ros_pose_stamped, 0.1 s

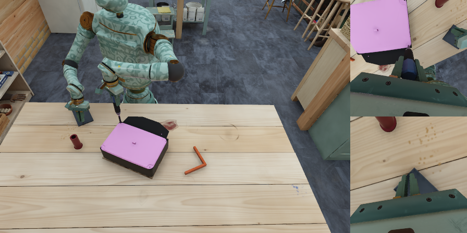R 481 -71 41, 30 14 -95, 43 -90 0, 8. L 417 191 281, 1 0 -100, -25 -97 0, 27. Base. Camera 974 799 1083, -59 -28 -76, -48 88 4
right_pose: {position: {x: 0.4810, y: -0.0714, z: 0.0411}, orientation: {x: -0.962, y: -0.219, z: -0.162, w: 0.034}}
right_gripper: {position: 0.0078}
left_pose: {position: {x: 0.4173, y: 0.1914, z: 0.2811}, orientation: {x: -0.992, y: 0.128, z: -0.007, w: 0.000}}
left_gripper: {position: 0.0272}
base: {forward: 0.0000, left: 0.0000, turn_left: 0.000}

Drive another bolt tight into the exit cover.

right_gripper: {position: 0.0089}
left_pose: {position: {x: 0.4173, y: 0.1918, z: 0.2813}, orientation: {x: -0.992, y: 0.128, z: -0.008, w: 0.000}}
left_gripper: {position: 0.0004}
